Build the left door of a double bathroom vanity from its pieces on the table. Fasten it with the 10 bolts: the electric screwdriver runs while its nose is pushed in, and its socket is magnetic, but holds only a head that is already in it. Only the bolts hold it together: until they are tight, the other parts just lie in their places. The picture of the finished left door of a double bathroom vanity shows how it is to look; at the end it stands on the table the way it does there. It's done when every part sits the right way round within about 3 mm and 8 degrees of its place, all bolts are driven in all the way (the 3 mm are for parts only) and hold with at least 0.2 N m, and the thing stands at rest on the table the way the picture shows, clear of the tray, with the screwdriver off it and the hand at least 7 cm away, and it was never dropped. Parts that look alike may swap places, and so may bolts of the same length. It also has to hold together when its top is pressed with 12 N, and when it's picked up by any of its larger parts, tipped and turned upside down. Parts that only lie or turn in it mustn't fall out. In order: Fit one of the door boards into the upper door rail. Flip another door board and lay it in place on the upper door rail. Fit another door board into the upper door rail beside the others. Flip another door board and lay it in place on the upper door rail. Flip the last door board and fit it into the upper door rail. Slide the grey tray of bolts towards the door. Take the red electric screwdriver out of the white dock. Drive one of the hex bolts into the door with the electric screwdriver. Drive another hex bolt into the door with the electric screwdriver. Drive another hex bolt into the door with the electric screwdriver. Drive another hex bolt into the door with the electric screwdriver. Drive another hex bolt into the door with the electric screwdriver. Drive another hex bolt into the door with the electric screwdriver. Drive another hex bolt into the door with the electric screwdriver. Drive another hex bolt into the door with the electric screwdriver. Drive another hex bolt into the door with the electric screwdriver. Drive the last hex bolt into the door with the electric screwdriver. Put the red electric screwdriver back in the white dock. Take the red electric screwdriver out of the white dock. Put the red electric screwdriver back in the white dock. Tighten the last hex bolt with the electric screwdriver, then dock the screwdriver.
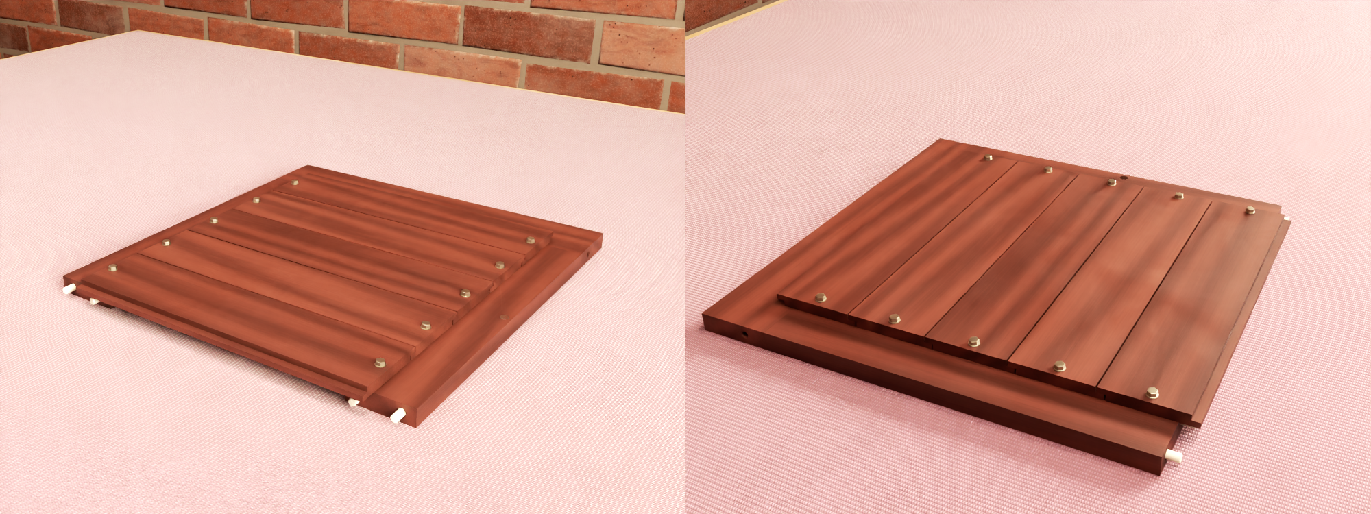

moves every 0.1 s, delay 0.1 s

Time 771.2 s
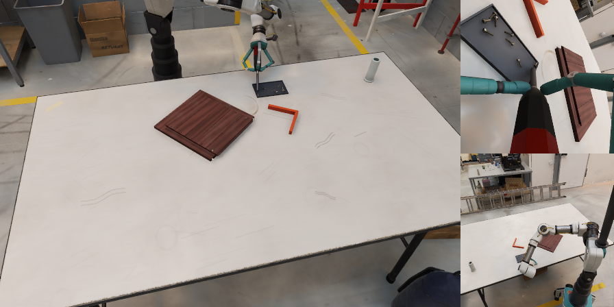C549 R531742583495546411413454482017t500484666i510505666m485509667e499652588

R499500494
R499500495
R499499495
R500499496
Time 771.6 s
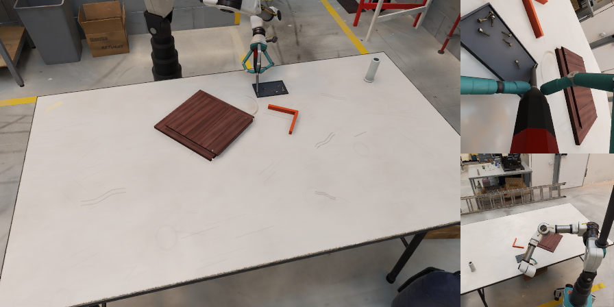C549 R531742580495546411413454482017t500484666i510505666m485509667e498652586

R500500497500500500500
R500501499498500500500
R500503501496500500500
R500505503493500500500
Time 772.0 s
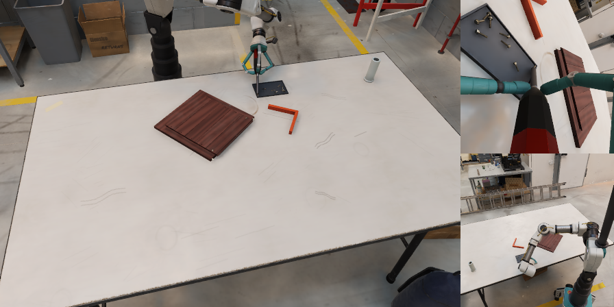C549 R531743579495544410413454482017t500484666i510505666m485509667e498653586

R499507503492500500500
R499508503491500500500
R499508503491500500500
R499508502491500500500
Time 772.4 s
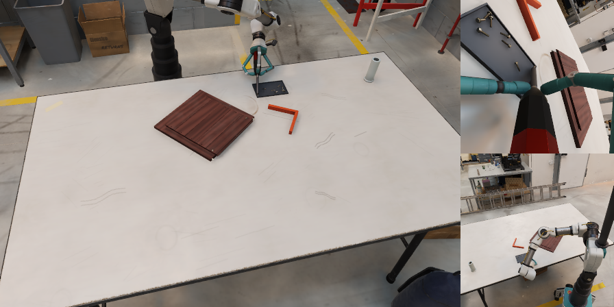C549 R531744580494535407413452487017t500484666i510505666m485509667e499657592

R499507501493500500500
R499506499494500500500
R499504497
R499503495
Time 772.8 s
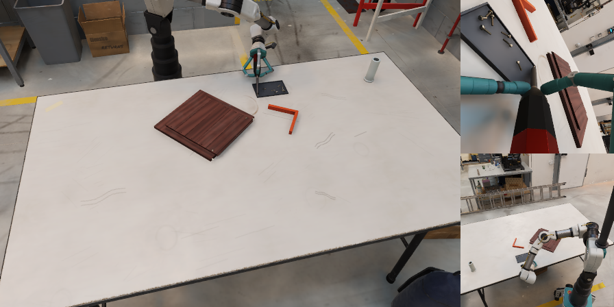C549 R531746580494526404413451492017t500484666i510505666m485509667e499663598

R499502494
R499501493
hold
hold
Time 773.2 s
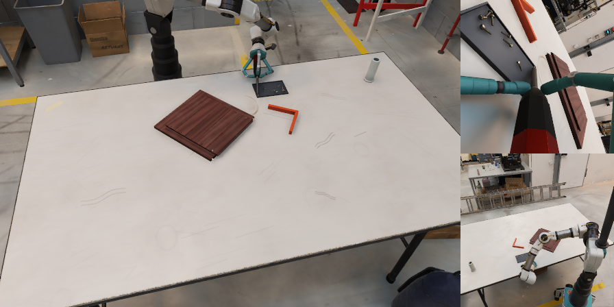C549 R531746580494525403413451492017t500484666i510506666m486509666e499664599

hold
hold
R499498498
R499496501e500496504
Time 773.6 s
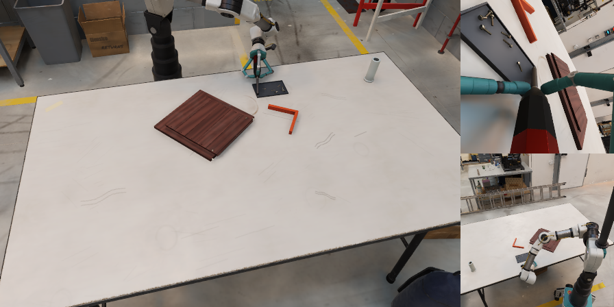C549 R531746579495525403413451492017t500484666i511506667m486509666e499664599

R499494505
R499492506
R499488508505500500500
R500483508509500500500
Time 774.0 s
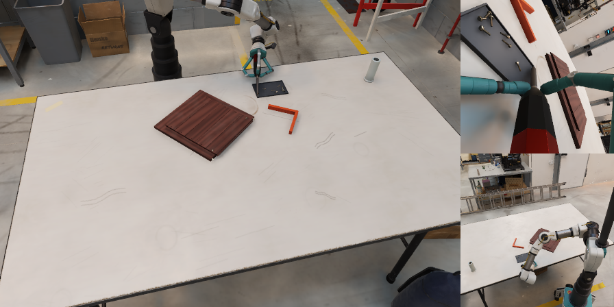C549 R531745581494526404413451492017t500484666i510505666m485509667e499662600

R500475502517500500500
R500467495526501500500
R500461488533501501500
R500459484537501501500
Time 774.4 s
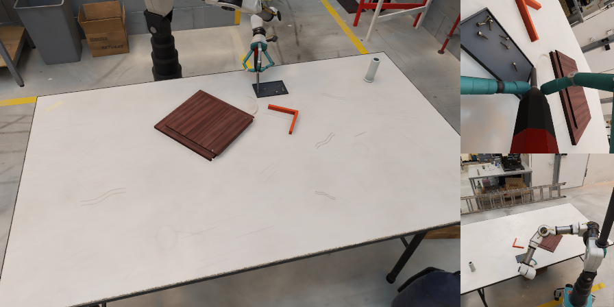C549 R532739581494543410413453483017t500484666i510505666m485509667e499653592

R499461480538500501500
R499464477538500500500
R499467474538500500500
R499471471538501500500
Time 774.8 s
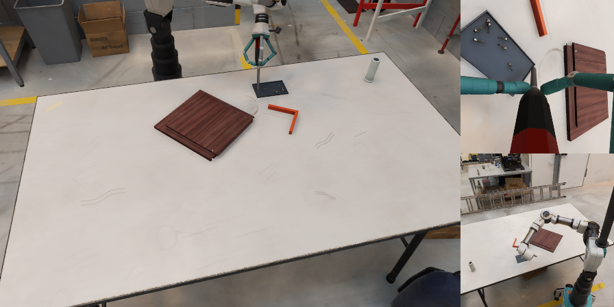C549 R531730576494576435413464465017t500484666i510505666m485509667e489635564

R498474469537501500500
R498478468537501500500
R498482467537500500500e439510441
R498485467535500500500
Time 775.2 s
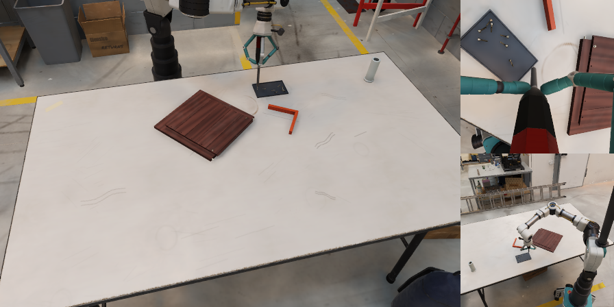C549 R531724569495595471413481455017t500484666i510505666m485509667e470632539

R498489474527500500500
hold
hold
hold
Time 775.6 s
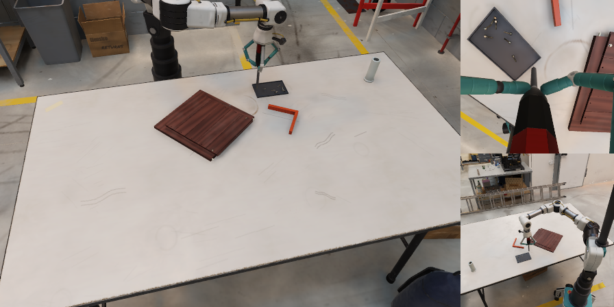C549 R530722562495600499413495451017t500484666i510505667m485509666e455636526

hold
hold
hold
R499498500
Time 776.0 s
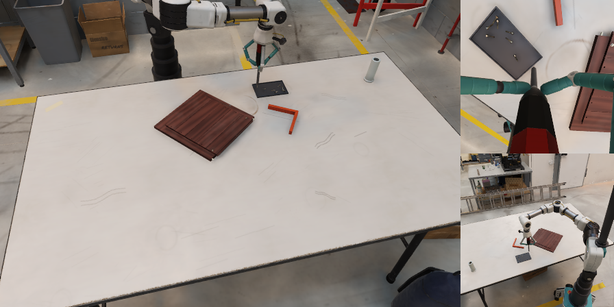C549 R530722563495600499413495451017t500484666i510505667m485509666e454636526

hold
hold
hold
hold
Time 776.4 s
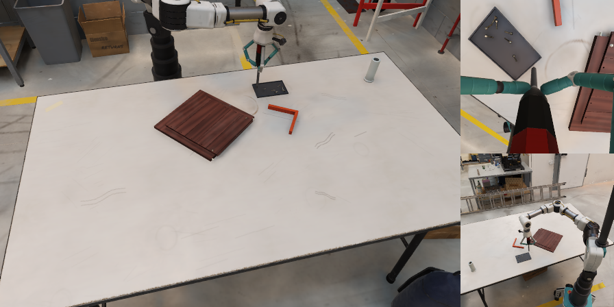C549 R530722563495600499413495451017t500484666i510505667m485509666e454636526

hold
hold
hold
hold
hold
Ri497500498
hold
hold
Rm513484489
hold
hold
Ri498499499
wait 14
R497498499499500499500
R489497492498500498500
